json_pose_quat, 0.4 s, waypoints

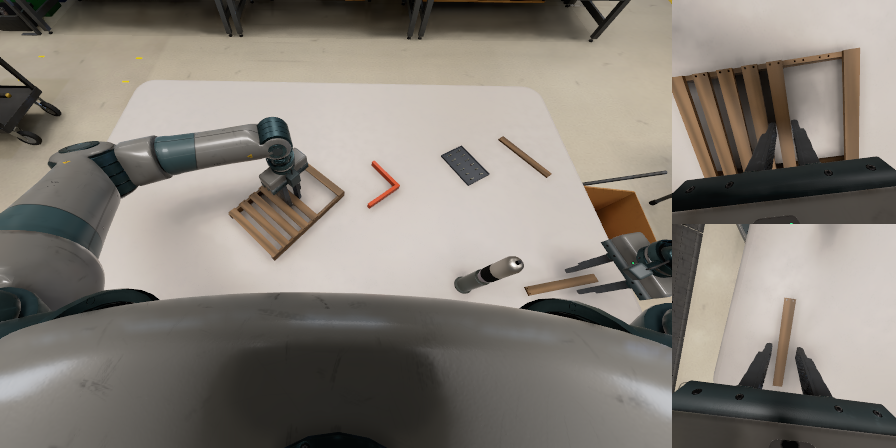R 263 -629 68, 0 0 -100, 98 19 0, 44. L 512 147 35, 0 0 -100, 75 -66 0, 28. Base. Camera 114 -1 707, 42 1 -91, 2 -100 0
{"right": {"position": [0.263, -0.629, 0.068], "rotation": [0.002, -0.635, -0.773, 0.001], "gripper": 0.044}, "left": {"position": [0.512, 0.147, 0.035], "rotation": [0.000, -0.912, -0.411, -0.002], "gripper": 0.028}, "base": [0.000, 0.000, 0.000]}

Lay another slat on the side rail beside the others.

{"right": {"position": [0.263, -0.631, 0.034], "rotation": [0.003, -0.631, -0.776, 0.001]}, "left": {"position": [0.511, 0.146, 0.036], "rotation": [0.000, -0.911, -0.412, -0.003]}}
